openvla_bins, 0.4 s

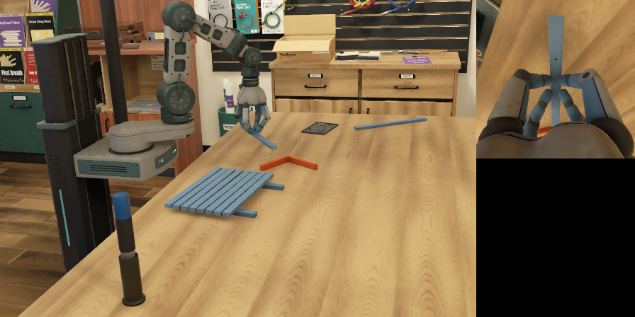R 54 -110 2077, 5 94 32, 90 9 -42, 22, tips 0 -20 156, 21 0 156, 0 21 156, -20 0 156. Base. Camera 1400, -5 -94 -32

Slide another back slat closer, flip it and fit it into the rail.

128 129 126 128 129 128 11 128 128 128 128 128 128 128 128 128 128 128 128 128 128 128
